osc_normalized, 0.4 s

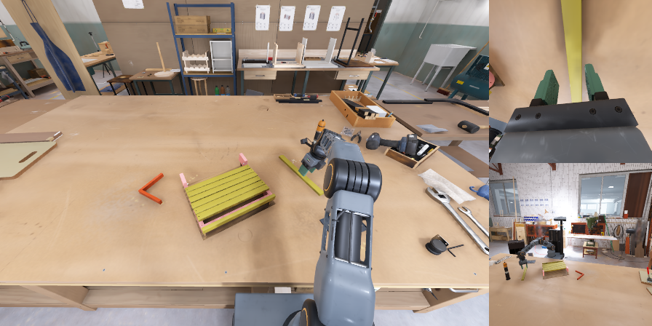R 643 -120 818, 10 22 -97, 55 -83 -13, 46. Base. Camera 25 167 1383, 76 1 -65, 1 -100 0

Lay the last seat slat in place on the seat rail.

[0.184, 0.098, -0.162, -0.284, 0.163, -0.116, 0.01, 0.000, 0.000, 0.000]
